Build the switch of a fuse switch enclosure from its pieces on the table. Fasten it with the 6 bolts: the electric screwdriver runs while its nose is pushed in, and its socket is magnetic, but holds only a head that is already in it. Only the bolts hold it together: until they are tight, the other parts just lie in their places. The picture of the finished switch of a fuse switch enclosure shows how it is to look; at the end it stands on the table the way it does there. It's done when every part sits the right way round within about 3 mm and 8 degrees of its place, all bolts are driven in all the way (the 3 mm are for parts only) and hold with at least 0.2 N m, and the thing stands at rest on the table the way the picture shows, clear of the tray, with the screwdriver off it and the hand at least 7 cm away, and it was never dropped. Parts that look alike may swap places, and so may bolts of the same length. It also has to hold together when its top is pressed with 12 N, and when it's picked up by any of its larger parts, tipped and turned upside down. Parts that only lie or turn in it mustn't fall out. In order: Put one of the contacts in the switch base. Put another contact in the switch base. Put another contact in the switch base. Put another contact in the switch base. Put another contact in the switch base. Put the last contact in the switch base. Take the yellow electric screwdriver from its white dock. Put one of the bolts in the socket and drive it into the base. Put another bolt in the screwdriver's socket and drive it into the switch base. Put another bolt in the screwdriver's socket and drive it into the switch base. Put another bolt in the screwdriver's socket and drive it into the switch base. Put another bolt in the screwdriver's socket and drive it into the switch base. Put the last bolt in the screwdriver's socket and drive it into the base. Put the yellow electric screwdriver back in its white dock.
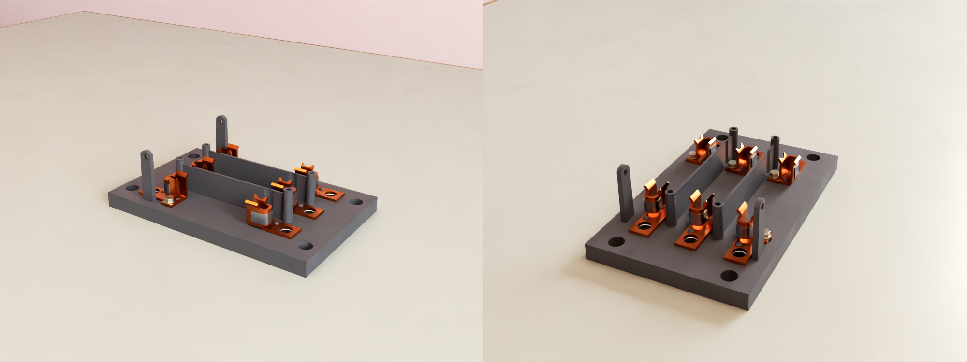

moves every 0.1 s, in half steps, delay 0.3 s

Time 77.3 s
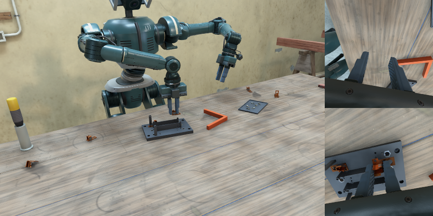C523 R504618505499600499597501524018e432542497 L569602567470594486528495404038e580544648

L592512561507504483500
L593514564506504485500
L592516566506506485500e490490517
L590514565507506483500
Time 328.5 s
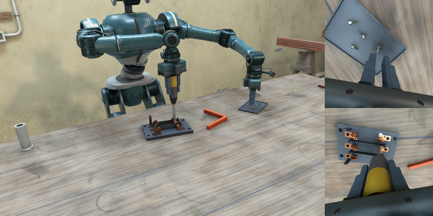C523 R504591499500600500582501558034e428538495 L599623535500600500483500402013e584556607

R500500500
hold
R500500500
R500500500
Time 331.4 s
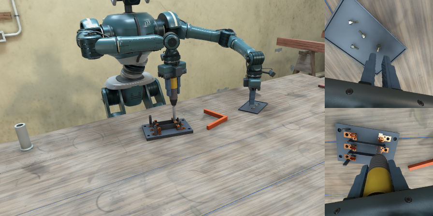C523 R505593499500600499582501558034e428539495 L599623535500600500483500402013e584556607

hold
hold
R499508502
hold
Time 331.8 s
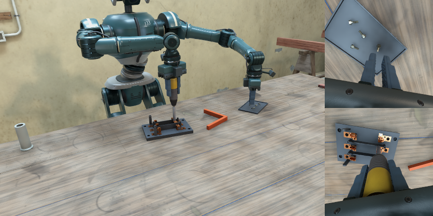C523 R505593499500600499582501558034e429539495 L599623535500600500483500402013e584556607

R500510500
hold
hold
hold
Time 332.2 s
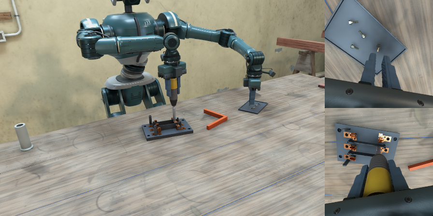C523 R504593499500600499582501558034e428539495 L599623535500600500483500402013e584556607

hold
R500510500
hold
hold
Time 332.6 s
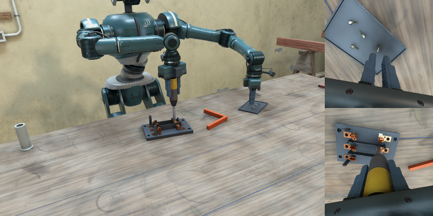C523 R505594499500600499582501558034e429539495 L599623535500600500483500402013e584556607

hold
R499510502
hold
hold
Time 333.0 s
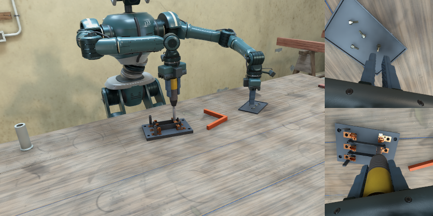C523 R505594499500600499582501558034e429539495 L599622535500600500483500402013e584556607

hold
R500510500
hold
L500500500
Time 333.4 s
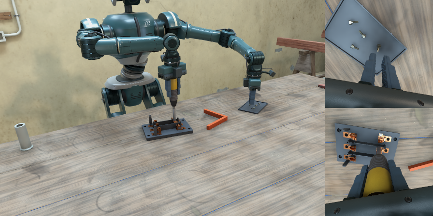C523 R504594499500600499582501558034e428539495 L599622535500600500483500402013e584556607

hold
R500510500
hold
hold
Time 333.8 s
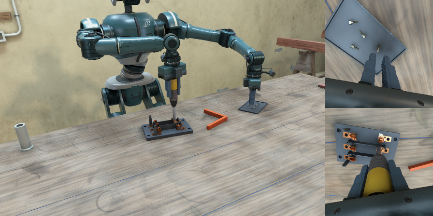C523 R505594499500600499582501558034e429539495 L599622535500600500483500402013e584556607

hold
hold
R500510500
hold
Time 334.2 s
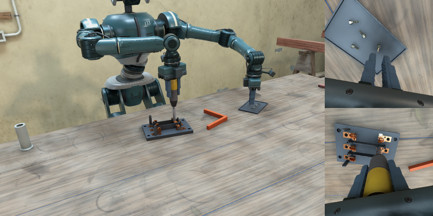C523 R505595499500600499582501558034e429539495 L599622535500600500483500402013e584556607

hold
hold
hold
hold
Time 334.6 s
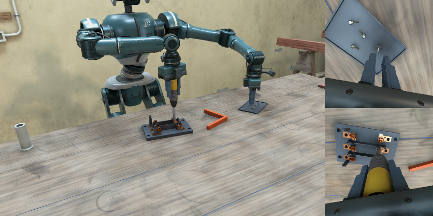C523 R505595499500600499582501558034e429539495 L599622535500600500483500402013e584556607

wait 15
L502504501500502500503
L503518504500504500500
L504532505500506500500
L503534504500506500495
L501528503500504500500
L502520501
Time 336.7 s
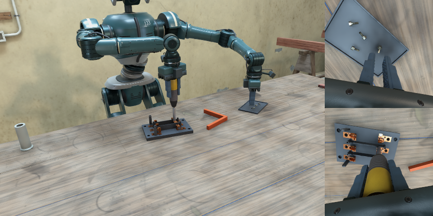C523 R505595499500600499582501558034e429539495 L599625535500600500481500402016e583557608

L500514500
L500508500
hold
L500504500500500500489
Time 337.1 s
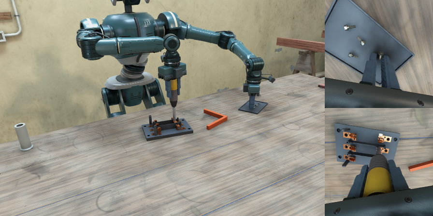C523 R505595499500600499582501558034e429539495 L600630536500600500478500402011e583559607

hold
hold
hold
hold
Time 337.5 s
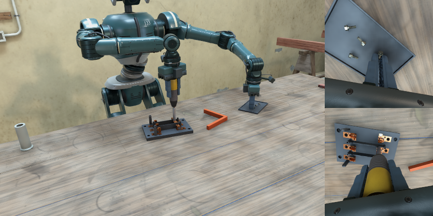C523 R505595499500600499582501558034e429539495 L600630536500600500478500402003e583559607

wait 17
L498490499
L498466499
L497440498500510504500
L488424493501524510500
L470436483500540516500
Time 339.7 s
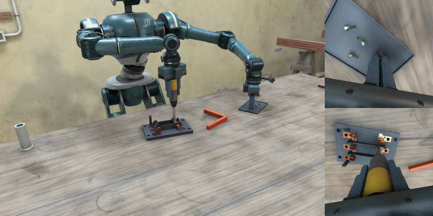C523 R505595499500600499582501558034e429539495 L599630536500600500478500402003e583559607

L453464473497554521500
L438484467493562524500
R500510500 L432492466491564525500
L430494465488564525500
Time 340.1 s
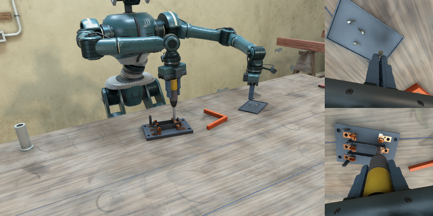C523 R505595499500600499582501558034e429539495 L596616534493600500463497407003e584555608

L431496463486562524500
L432496462482560524500
L432496462479560525500
L432494462477560524500
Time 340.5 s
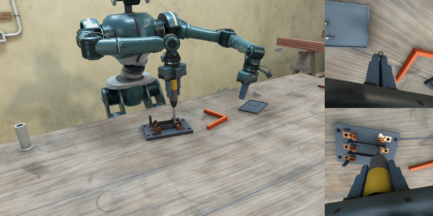C523 R505595499500600499582501558034e429539495 L582613528476597501426482435003e582556601

L430494461475560525500
L430494461470558524500
L432496462467556525500
L432494462467554525500
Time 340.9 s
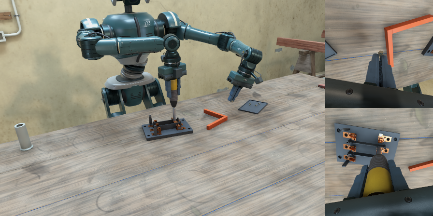C523 R505595499500600499582501558034e429539495 L568612520459591502411460477003e579559593

L434492463465552526500
L436492464461550524500
L437492465458548525500
L438492463458548525500
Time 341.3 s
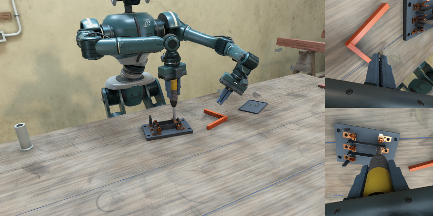C523 R505595499500600499582501558034e429539495 L553610511443582502421445525003e575564585

L438490460456546526500
L438492460451544525500
L438494463450542524500
L437494465450538524500
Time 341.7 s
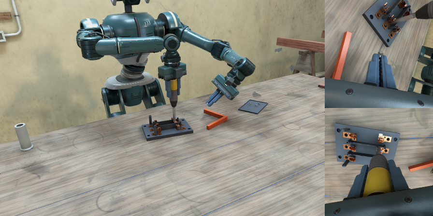C523 R505595499500600499582501558034e429539495 L540608504430571503448446567003e568568577

L436490464449536526500
L440494468452532524500
L442502476457524519500
L444514485470516513500
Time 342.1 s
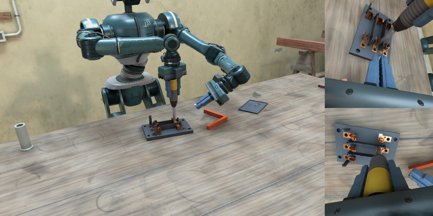C523 R505595499500600499582501558034e429539495 L526607496418558503482469593003e560571568

L449526489
L448534494
L448538498
L453538501
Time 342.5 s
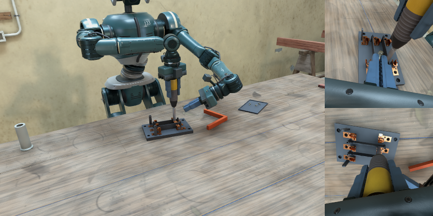C523 R505595499500600499582501558034e429539495 L514607491411546503503498600003e552574563

L461530501
L474520501
L491508500
hold
